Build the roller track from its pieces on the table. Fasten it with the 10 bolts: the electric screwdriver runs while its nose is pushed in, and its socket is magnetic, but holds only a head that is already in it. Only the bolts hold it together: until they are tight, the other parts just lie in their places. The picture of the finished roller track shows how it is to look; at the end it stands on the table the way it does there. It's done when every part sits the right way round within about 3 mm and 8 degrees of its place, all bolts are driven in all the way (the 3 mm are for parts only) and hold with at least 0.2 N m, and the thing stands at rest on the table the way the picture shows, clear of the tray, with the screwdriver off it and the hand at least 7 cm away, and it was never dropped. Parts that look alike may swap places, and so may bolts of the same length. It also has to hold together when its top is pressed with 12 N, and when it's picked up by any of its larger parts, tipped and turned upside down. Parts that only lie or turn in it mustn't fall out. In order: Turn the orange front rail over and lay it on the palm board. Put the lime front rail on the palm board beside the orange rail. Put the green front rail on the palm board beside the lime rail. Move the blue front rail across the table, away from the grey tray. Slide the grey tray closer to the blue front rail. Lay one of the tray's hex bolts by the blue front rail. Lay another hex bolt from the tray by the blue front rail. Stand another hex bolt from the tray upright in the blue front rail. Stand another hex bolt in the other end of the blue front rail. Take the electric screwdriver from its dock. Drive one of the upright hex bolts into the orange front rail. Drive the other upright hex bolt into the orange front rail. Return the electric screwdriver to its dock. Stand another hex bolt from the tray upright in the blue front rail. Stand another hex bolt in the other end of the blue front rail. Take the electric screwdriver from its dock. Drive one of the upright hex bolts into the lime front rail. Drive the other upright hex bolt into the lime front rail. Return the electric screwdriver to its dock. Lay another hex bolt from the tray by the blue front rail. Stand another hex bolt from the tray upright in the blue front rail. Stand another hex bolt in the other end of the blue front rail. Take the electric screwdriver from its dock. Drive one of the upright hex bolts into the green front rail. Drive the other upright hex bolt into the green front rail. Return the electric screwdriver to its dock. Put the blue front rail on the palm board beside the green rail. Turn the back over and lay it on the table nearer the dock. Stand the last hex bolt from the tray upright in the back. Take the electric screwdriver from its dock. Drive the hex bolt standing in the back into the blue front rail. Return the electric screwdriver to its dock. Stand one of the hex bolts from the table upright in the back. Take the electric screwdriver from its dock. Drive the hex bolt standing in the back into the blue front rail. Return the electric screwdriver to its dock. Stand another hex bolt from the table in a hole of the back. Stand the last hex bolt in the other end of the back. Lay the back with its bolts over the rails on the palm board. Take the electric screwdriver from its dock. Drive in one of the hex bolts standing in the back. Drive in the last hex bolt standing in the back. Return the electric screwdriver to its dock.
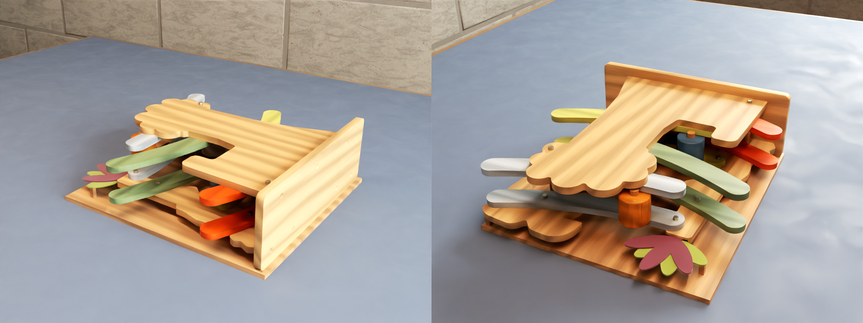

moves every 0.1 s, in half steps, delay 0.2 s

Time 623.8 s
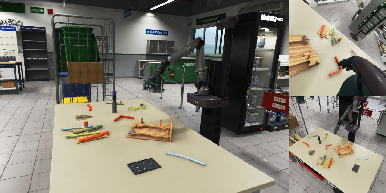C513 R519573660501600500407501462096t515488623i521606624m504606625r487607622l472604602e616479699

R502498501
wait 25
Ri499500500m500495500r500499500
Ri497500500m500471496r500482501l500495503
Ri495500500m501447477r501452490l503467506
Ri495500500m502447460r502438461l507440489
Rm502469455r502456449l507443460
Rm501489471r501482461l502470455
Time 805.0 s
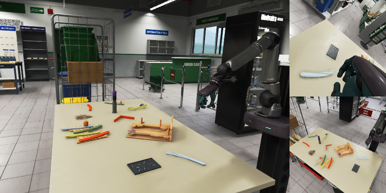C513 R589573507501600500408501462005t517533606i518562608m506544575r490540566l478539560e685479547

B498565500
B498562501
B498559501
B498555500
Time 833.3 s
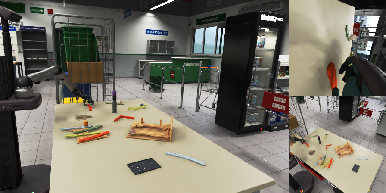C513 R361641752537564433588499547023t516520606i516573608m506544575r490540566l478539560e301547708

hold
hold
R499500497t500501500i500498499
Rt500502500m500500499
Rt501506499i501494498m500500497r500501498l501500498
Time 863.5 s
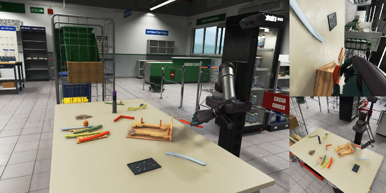C513 R577607543462564567412499452011t516529607i518564607m506545563r490543556l478541551e639524596

B500494500
B500497500
B500495501
B499489501
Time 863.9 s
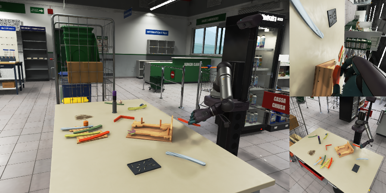C513 R576607546462564567412499452011t516529607i518564607m506545563r490543556l478541551e638524600

B499482500
Ri501490496 B500476500
B500470501
B500465501
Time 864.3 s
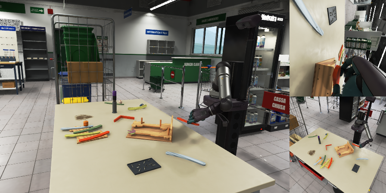C513 R574606552462564567412499452011t516529607i518564607m506545563r490543556l478541551e636524606

B500460501
B500455501
Ri502490496 B499450502
B499446502
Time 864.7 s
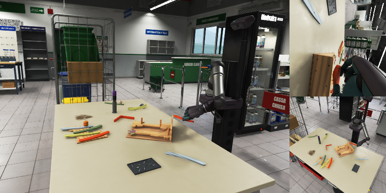C513 R569607567462564567413499452011t516529607i518564607m506545563r490543556l478541551e630524622

B499441502
B500438502
B500434502
B500432502
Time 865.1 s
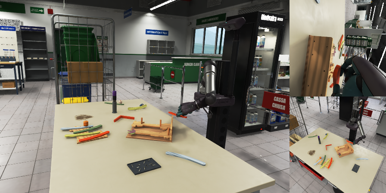C513 R563607587462564567413499451011t516529607i518564608m506545563r490543556l478541551e625524638

B499429502
B499427502
B499425502
B499424502
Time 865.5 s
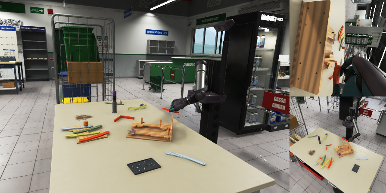C513 R552607617461564566413499450011t516529607i518564608m506545563r490543556l478541551e613524672

B499424502
B500424502
B500424502
B499425502
